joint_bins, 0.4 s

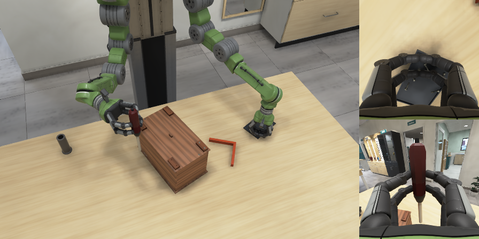R joints 28 -3 63 64 94 -72 58, 678 -276 1196, 87 50 7, 50 -87 -3, 23, tips 18 -20 145, 18 19 145, -18 19 145, -18 -20 145. L joints 20 13 59 10 37 -94 52, 592 344 763, 13 -11 -99, -70 -72 -1, 0, tips 18 6 129, 18 -6 128, -18 -7 128, -18 7 128. Torso joints 676. Base. Camera 1341 -361 1988, -61 23 -76, 34 94 0

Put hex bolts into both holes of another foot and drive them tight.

128 127 128 129 129 128 128 16 128 128 128 128 128 128 128 128 128 128 128 128 128 124 140 127 132 119 133 0 128 129 129 128 125 130 128 126 129 128 129 129 128 128 128 128
